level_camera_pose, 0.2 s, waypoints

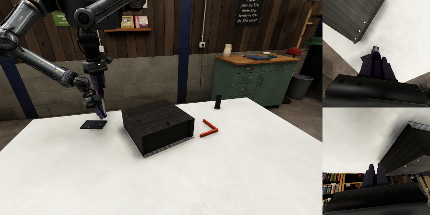R -328 434 742, 53 74 -42, 62 1 79, 11. L -307 258 728, 0 100 0, -57 0 -82, 27. Base. Camera 581, -1 46 89, 100 2 0
R418609436553574458562501579011 L423564432500600500443500418027 B500500500

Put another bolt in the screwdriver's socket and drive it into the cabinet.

R411613442546577457542524588011 L434563430500600500443500418000
